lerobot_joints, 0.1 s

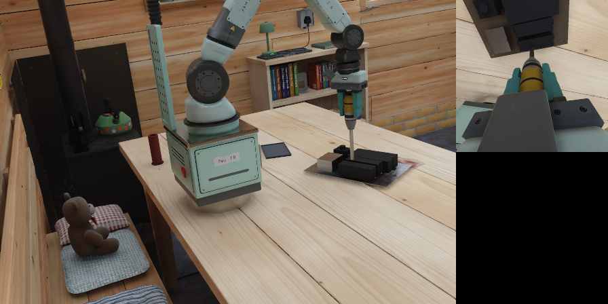R joints 16 28 7 117 -7 35 -30, 414 -106 217, 0 -1 -100, 44 -90 1, 35. Camera -417 -1296 622, 32 89 -33, 92 -37 -11
{"j1.pos": 15.8, "j2.pos": 28.2, "j3.pos": 7.1, "j4.pos": 117.1, "j5.pos": -7.3, "j6.pos": 34.8, "j7.pos": -30.0, "grip.pos": 38}

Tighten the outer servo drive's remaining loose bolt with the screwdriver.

{"j1.pos": 22.1, "j2.pos": 32.0, "j3.pos": 8.5, "j4.pos": 109.2, "j5.pos": -5.4, "j6.pos": 40.8, "j7.pos": -37.1, "grip.pos": 0}
